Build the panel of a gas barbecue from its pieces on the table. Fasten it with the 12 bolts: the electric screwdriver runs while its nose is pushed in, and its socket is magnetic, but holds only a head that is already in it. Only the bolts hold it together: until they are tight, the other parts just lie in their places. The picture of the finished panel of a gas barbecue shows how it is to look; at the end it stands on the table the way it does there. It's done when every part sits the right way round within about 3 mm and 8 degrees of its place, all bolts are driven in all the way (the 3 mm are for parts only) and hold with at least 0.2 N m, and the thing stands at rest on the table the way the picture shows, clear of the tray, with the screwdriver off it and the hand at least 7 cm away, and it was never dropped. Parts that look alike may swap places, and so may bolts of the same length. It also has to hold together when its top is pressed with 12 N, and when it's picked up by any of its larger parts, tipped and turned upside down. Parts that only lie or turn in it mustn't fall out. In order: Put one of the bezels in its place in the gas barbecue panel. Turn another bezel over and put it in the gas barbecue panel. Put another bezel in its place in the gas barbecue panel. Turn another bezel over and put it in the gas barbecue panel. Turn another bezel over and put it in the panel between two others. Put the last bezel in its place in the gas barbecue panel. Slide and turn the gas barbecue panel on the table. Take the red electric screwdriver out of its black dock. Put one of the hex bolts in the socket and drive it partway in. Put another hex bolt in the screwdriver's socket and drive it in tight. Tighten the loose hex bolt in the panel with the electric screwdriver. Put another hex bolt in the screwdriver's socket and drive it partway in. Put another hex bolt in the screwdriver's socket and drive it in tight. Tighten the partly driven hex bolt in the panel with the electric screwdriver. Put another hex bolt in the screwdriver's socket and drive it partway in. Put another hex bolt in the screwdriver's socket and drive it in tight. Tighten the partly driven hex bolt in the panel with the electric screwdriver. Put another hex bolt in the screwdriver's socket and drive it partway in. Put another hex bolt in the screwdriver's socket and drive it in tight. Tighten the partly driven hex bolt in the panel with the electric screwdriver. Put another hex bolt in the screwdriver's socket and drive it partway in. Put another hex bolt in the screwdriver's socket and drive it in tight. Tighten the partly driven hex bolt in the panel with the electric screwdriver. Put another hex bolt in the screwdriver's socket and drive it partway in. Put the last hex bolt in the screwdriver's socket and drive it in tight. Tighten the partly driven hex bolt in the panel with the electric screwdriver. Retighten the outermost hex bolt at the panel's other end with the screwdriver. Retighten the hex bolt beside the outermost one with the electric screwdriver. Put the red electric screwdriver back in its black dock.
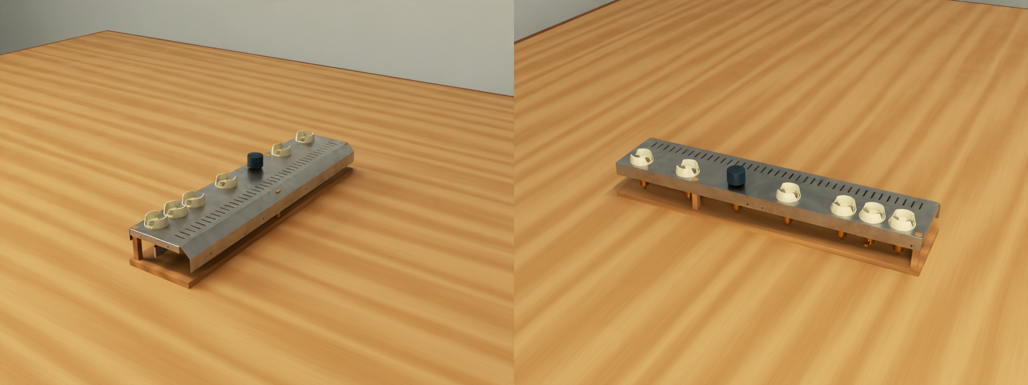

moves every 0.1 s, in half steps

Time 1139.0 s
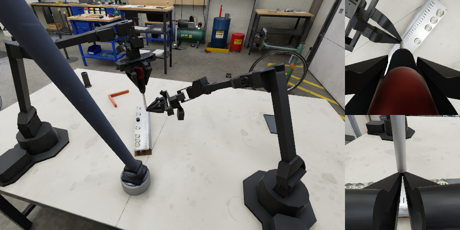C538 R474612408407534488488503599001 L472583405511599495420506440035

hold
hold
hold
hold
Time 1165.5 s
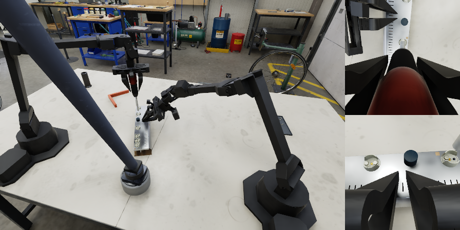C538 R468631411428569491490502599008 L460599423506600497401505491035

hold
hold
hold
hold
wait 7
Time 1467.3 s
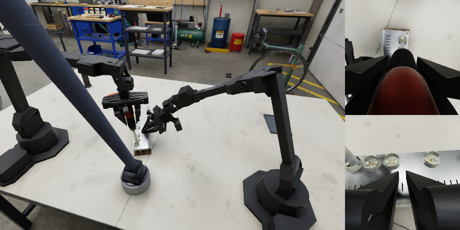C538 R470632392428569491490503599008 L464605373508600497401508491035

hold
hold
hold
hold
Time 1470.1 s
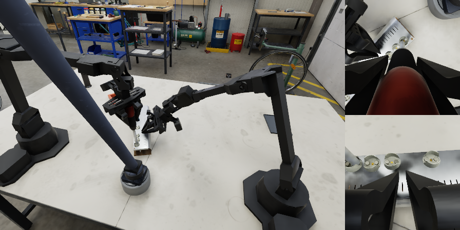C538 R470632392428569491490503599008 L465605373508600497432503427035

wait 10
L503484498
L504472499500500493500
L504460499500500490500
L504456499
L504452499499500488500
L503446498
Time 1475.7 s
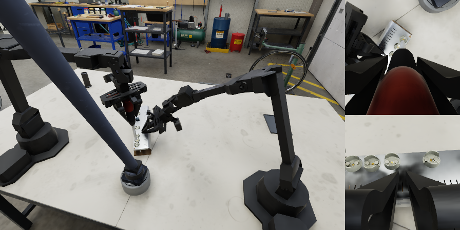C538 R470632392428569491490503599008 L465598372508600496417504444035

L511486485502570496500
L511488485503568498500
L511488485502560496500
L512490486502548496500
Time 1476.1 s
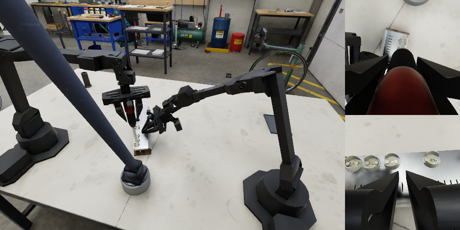C538 R470632392428569491490503599008 L466599371505600495403504475035

L509490489502534496500
L509490491499522496500
L507488493499512496500
hold
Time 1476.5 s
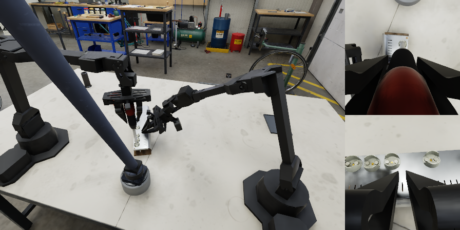C538 R470632392428569491490503599008 L466600370504600495400504491035

hold
hold
L506482498
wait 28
L501478502500502493500
L498474504499500491500
L496474505
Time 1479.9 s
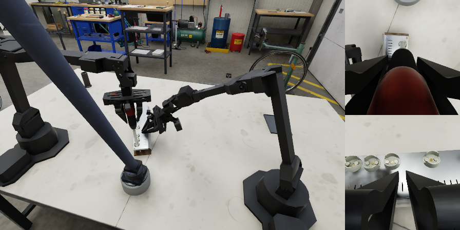C538 R470632392428569491490503599008 L466601370504600495400504492035

L496474505
hold
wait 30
L502472499
L502480499
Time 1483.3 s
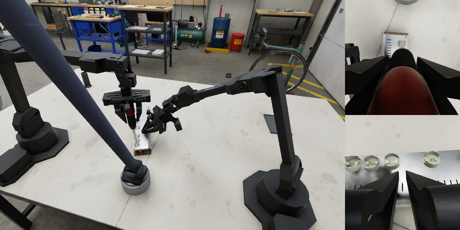C538 R470632392428569491490503599008 L466601370504600495400503491035

L502488496500500493500
L501490494
hold
hold
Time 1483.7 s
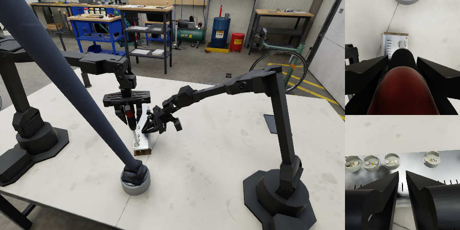C538 R470632392428569491490503599008 L466602370504600495400504491035

hold
L502480499
hold
hold
hold
hold
hold
hold
hold
hold
hold
hold
hold
hold
hold
hold
hold
hold
hold
hold
hold
hold
hold
hold
hold
hold
hold
L501482502
L502482503
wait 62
L504482502
hold
hold
hold
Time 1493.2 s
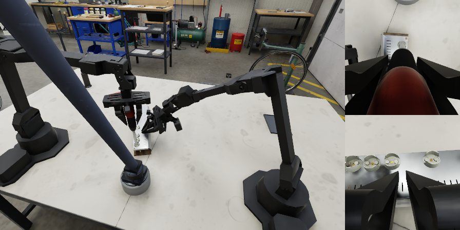C538 R470632392429569491490503599008 L466603370504600495400504491035

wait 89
L504482502
L502486503
L502490503
hold
hold
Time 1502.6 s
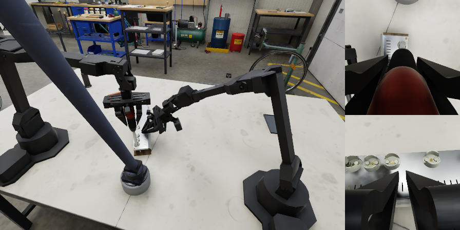C538 R470632392429569491490503599008 L466604370504600495400504491035

hold
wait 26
L501486502
L501490502
L502492503
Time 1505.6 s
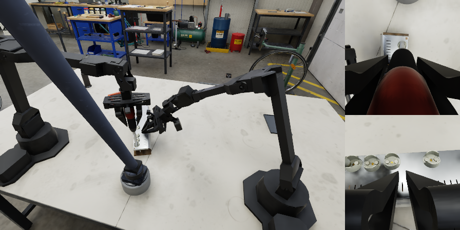C538 R470632392429569491490503599008 L466604370505600495400504491035

hold
hold
hold
hold
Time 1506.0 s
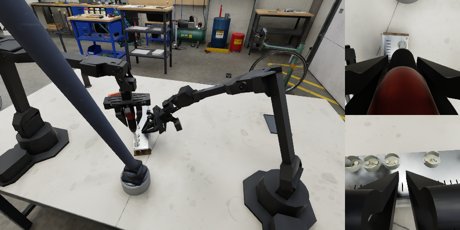C538 R470632392429569491490503599008 L466605370505600495400504491035

hold
hold
hold
hold
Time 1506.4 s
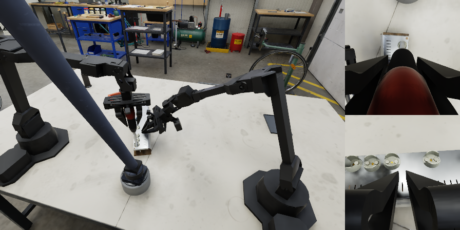C538 R470632392429569491490503599008 L466605370505600495400505492035

hold
hold
hold
hold
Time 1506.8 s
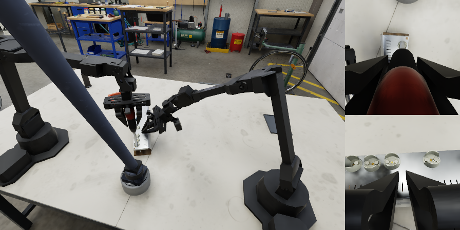C538 R470632392429569491490503599008 L466605370505600495400505492035

hold
hold
hold
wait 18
L501488502499500496500
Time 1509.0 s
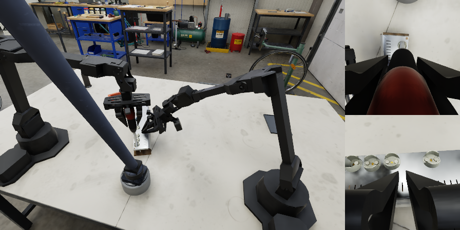C538 R470632392429569491490503599008 L466605370505600495400505492035

L500496500499500498500
L500500500500502500500
L500500500500510500500
L500500500502520499500
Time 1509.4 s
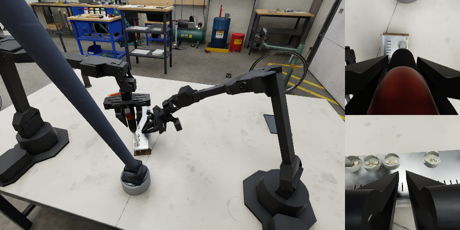C538 R470632392429569491490503599008 L466605370505600495400505493035

L500500500502530499500
L500498500503536498500
L499498498503540498500
L499498498503542498500
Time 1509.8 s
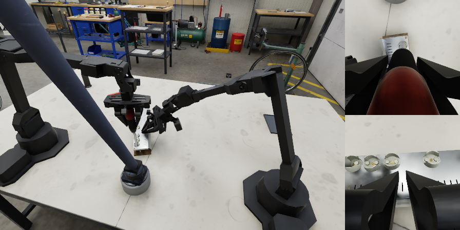C538 R470632392429569491490503599008 L466605370505600495401505514035

L500498500503544498500
L500498500502544496500
L500498500502544496500
L500498500502544496500
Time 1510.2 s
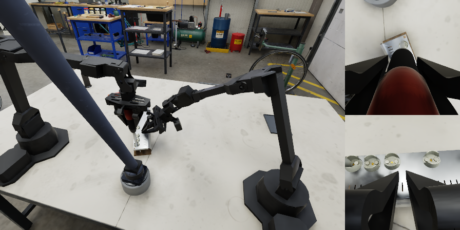C538 R470632392429569491490503599008 L465605370505600495408506538035

L500498500502542496500
L500498500502542496500
L500496500502542496500
L500496500502548496500
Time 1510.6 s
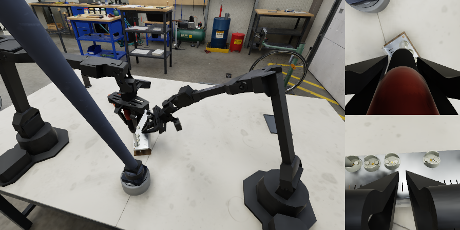C538 R470632392429569491490503599008 L465605370504600495418506556035

L500496500502552496500
L500496500502552496500
L500496500502546496500
L500496500502542496500
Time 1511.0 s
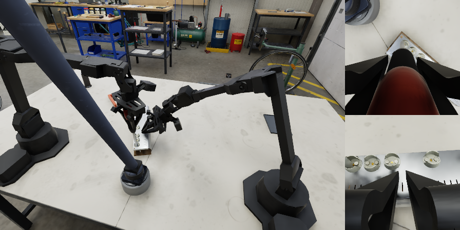C538 R470632392429569491490503599008 L465606370504600495437506577035

L500494500502542496500
L500494500501542494500
L502494499501542494500
L502494499501542494500
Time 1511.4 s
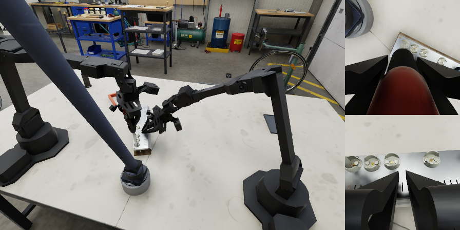C538 R470632392429569491490503599008 L465606370504600495458506590035

L502492499501542494500
L502492499501546494500
L502492499503550493500
L502492499501542494500
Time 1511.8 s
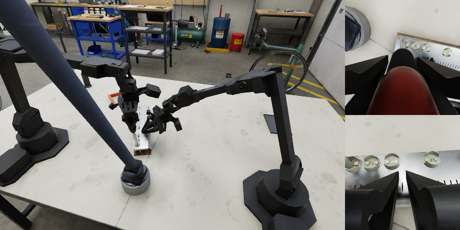C538 R470632392429569491490503599008 L465606371504600495480506598035

L502492499501538494500
L502492499501530494500
L500492497501518494500
hold
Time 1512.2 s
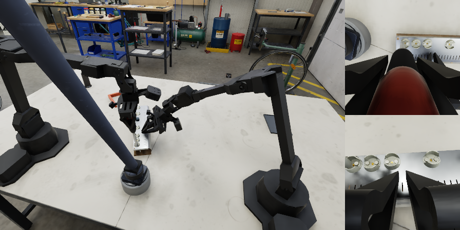C538 R470632392429569491490503599008 L465606371504600495495505600035

hold
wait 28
L503482498499502496500
L506464498499500491500
L506456498499500488500
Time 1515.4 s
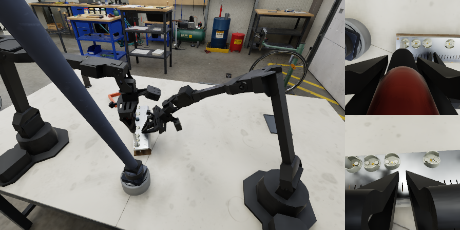C538 R470632392429569491490503599008 L465606371504600495496505600035

L506454498
L506454498
L505446496499498488500
L504440499499494488500
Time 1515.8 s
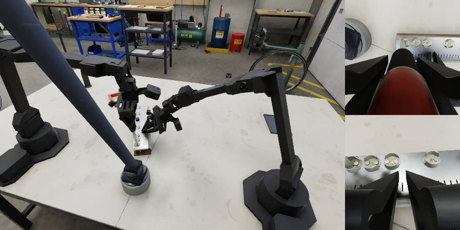C538 R470632392429569491490503599008 L465605371504600495496505600035

L503438500497486490500
L501438502497476490500
L502438503496464491500
L505442504494448492500
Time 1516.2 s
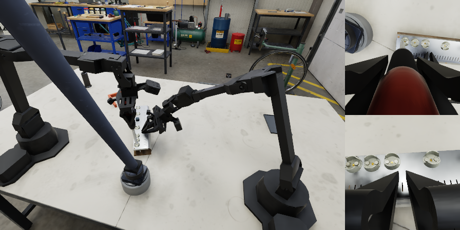C538 R470632392429569491490503599008 L465601371505600495484506599035

L504448505494436492500
L506460505494426495500
L506474505494420499500
L507480507494418499500
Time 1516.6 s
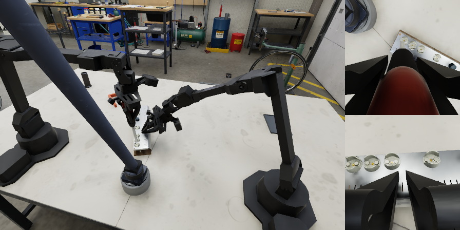C538 R470632392429569491490503599008 L465599371505600495447507584035

L507484507494418502500
L507486507494418502500
L507484507494416499500
L506482508494418499500
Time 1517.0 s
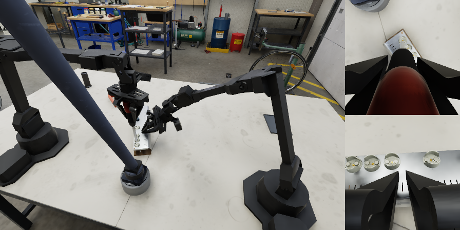C538 R470632392429569491490503599008 L465599372504600495414506550035

L507480507494420499500
L507480507496428498500
L506480505496436498500
L506480505496450498500
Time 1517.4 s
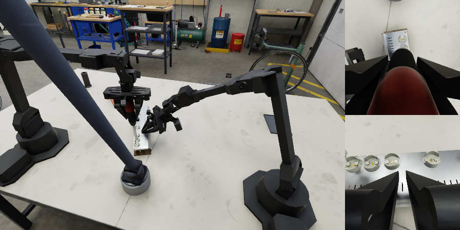C538 R470632392429569491490503599008 L466599373504600495401505509035

L506480505498464497500
L506480505498476497500
L507482503499486496500
hold
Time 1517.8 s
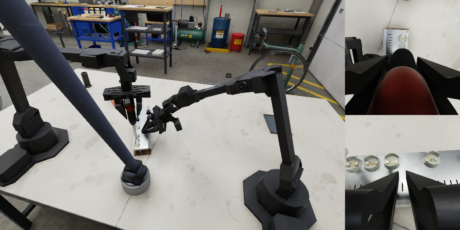C538 R470632392429569491490503599008 L466599373504600495400504492035

hold
hold
hold
hold
hold
hold
hold
hold
L506484501
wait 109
L501482502500500493500
L500482503499500491500
